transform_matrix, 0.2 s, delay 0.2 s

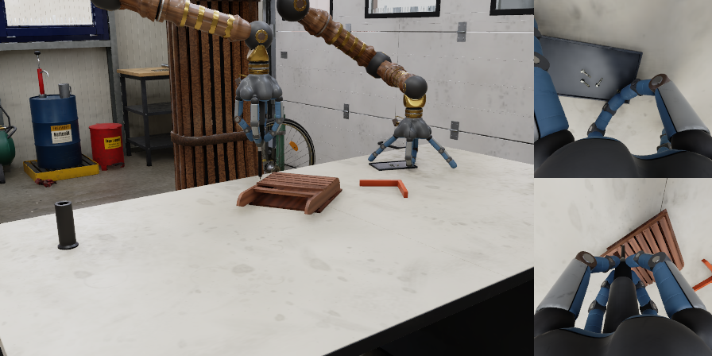R 547 -216 952, -2 0 -100, 70 71 -1, 23, tips 0 -21 178, 21 -1 178, 0 21 178, -21 0 179. L 551 425 763, 0 0 -100, -54 84 0, 0, tips 0 8 161, 146 0 158, 0 -8 162, -146 0 158. Base. Camera 1903 -1074 1266, -81 53 -27, 55 84 -2
right matrix: -0.714 0.700 -0.015 0.547 0.700 0.714 0.000 -0.216 0.011 -0.011 -1.000 0.952; gripper: 0.023; thumb: 0.000 -0.021 0.178; index: 0.021 -0.001 0.178; middle: 0.000 0.021 0.178; ring: -0.021 0.000 0.179
left matrix: -0.839 -0.545 0.000 0.551 -0.545 0.839 0.003 0.425 -0.002 0.003 -1.000 0.763; gripper: 0.000; thumb: 0.000 0.008 0.161; index: 0.146 0.000 0.158; middle: 0.000 -0.008 0.162; ring: -0.146 0.000 0.158
base: 0.000 0.000 0.000

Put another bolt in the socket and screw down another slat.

right matrix: -0.714 0.700 -0.016 0.547 0.700 0.714 0.001 -0.215 0.012 -0.011 -1.000 0.947; gripper: 0.008; thumb: -0.005 0.009 0.159; index: -0.018 -0.001 0.148; middle: -0.002 -0.021 0.146; ring: 0.024 -0.001 0.143
left matrix: -0.839 -0.544 -0.002 0.551 -0.544 0.839 0.000 0.425 0.001 0.001 -1.000 0.758; thumb: 0.000 -0.009 0.146; index: 0.137 0.000 0.165; middle: 0.000 0.018 0.136; ring: -0.137 0.000 0.165
